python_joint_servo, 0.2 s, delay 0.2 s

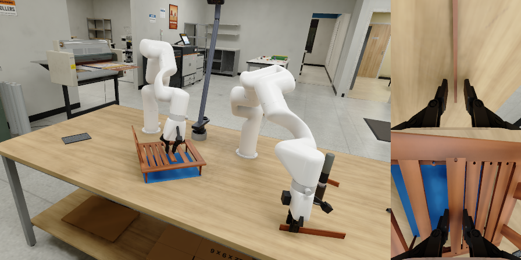R joints 71 14 -22 123 -9 43 12, 407 22 111, 16 -10 -98, 67 -72 18, 24. L joints -2 39 -32 101 27 48 61, 566 612 41, 1 0 -100, 96 29 0, 30. Camera 1315 540 646, -85 -37 -38, -42 91 5
right.servo_j([1.232, 0.236, -0.384, 2.146, -0.154, 0.747, 0.215])
right.gripper.move(0.024)
left.servo_j([-0.031, 0.686, -0.558, 1.755, 0.473, 0.835, 1.058])
left.gripper.move(0.030)

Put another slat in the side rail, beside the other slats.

right.servo_j([1.231, 0.237, -0.383, 2.163, -0.156, 0.729, 0.218])
right.gripper.move(0.019)
left.servo_j([-0.038, 0.709, -0.545, 1.754, 0.486, 0.813, 1.054])
